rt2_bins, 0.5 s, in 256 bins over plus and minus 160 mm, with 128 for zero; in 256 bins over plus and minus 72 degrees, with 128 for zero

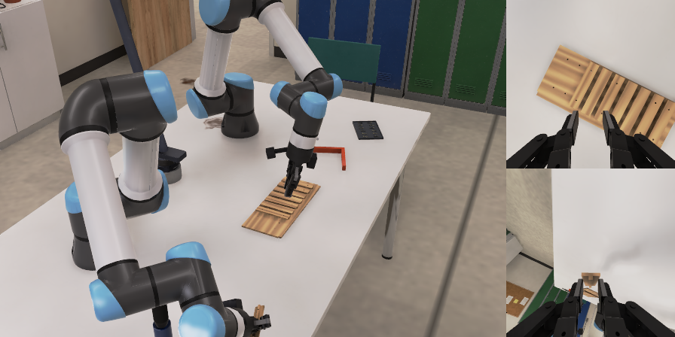R 607 -543 85, -3 72 -70, -87 -36 -34, 22. L 463 -12 100, -20 -12 -97, -44 90 -3, 36. Camera 1014 -1300 1013, -40 76 -52, 89 45 -2

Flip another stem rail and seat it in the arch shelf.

0 119 214 146 119 87 159 205 161 167 149 100 159 179 148
